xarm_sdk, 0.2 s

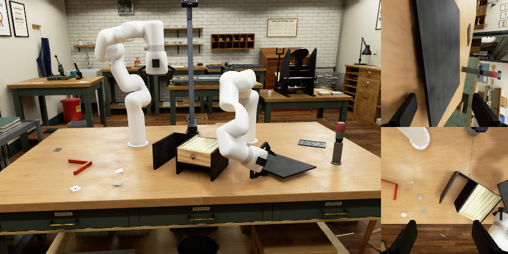R 349 -178 398, 0 0 -100, 0 100 0, 89. L 545 311 58, -43 77 -47, -23 41 88, 89. Camera 1756 -84 585, -96 4 -27, 5 100 -1
right.set_servo_cartesian([348.8, -177.6, 398.0, 179.9, 0.0, -179.9])
right.set_gripper_position(850)
left.set_servo_cartesian([544.9, 311.0, 57.9, 118.0, 0.1, -151.0])
left.set_gripper_position(850)

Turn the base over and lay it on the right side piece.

left.set_servo_cartesian([542.9, 315.0, 54.9, 118.1, 0.1, -151.1])
